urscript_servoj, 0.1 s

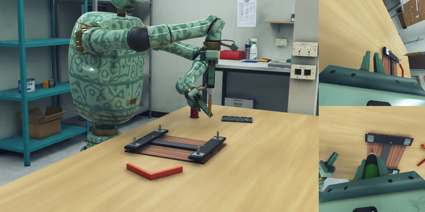R joints 104 25 -83 75 134 -123 73, 582 -145 256, -1 0 -100, 34 -94 -1, 30. L joints 80 41 -113 121 5 -65 -19, 502 72 78, 77 -43 -48, -3 -77 64, 12. Torso joints 277. Base. Camera 1163 -1779 502, -43 88 -20, 90 44 2
servoj([1.8107, 0.4308, -1.4442, 1.3029, 2.3411, -2.1515, 1.2752]) # right
rq_move(186) # right
servoj([1.3894, 0.7073, -1.9667, 2.1155, 0.0887, -1.1410, -0.3336]) # left
rq_move(227) # left
set_torso([0.277])
set_base([0.000, 0.000, 0.0000])

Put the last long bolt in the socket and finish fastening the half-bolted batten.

servoj([1.7923, 0.4605, -1.4160, 1.1819, 2.3060, -2.1761, 1.1351]) # right
rq_move(254) # right
servoj([1.4768, 0.8414, -1.9397, 2.1273, 0.3908, -0.9323, -0.2991]) # left
